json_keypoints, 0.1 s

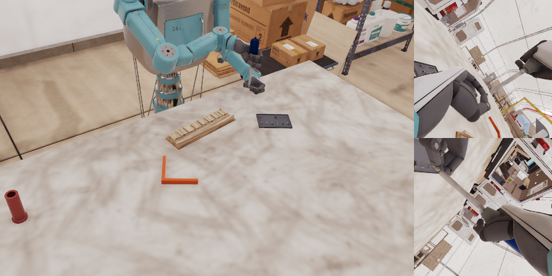R 537 92 287, 93 -35 -4, 35 94 -2, 0, tips 37 64 103, 19 34 73, 5 33 72. L 485 110 135, 23 -94 24, -97 -24 -2, 0, tips 18 -40 106, 19 -53 108, 6 -43 70. Base. Camera 1548 -922 1060, -61 47 -64, 57 82 6
{"right": {"points": [424.9, 134.2, 292.2, 533.5, 82.5, 287.1, 540.5, 101.2, 286.6], "thumb": [36.8, 63.6, 102.5], "index": [19.5, 33.8, 73.3], "middle": [5.0, 32.8, 72.2]}, "left": {"points": [456.9, 222.9, 106.7, 475.1, 107.3, 135.3, 494.5, 112.2, 135.6], "thumb": [17.6, -39.9, 106.5], "index": [19.0, -52.6, 107.9], "middle": [6.4, -43.3, 69.7]}, "base": [0.0, 0.0, 0.000]}

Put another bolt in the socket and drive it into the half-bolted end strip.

{"right": {"points": [424.7, 134.2, 293.5, 533.3, 82.5, 287.6, 540.3, 101.2, 287.2], "thumb": [34.5, 65.6, 102.0], "index": [22.3, 46.8, 55.3], "middle": [5.4, 43.7, 57.1]}, "left": {"points": [457.9, 222.8, 101.7, 476.1, 107.2, 130.3, 495.5, 112.1, 130.6], "thumb": [17.7, -41.2, 105.8], "index": [19.0, -50.7, 106.9], "middle": [6.4, -43.5, 69.9]}}
